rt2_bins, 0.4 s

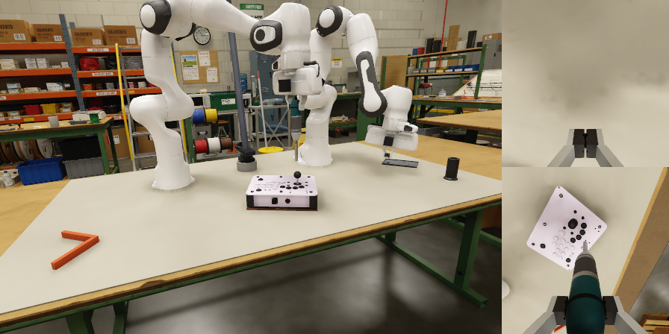R 478 27 1097, 0 0 -100, 98 18 0, 34. L 349 534 846, -4 -12 -99, 83 55 -10, 2. Camera 1278 -384 1172, -91 29 -29, 32 95 -5

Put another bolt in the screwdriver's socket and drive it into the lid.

0 178 126 156 128 128 128 255 158 67 138 101 130 96 255
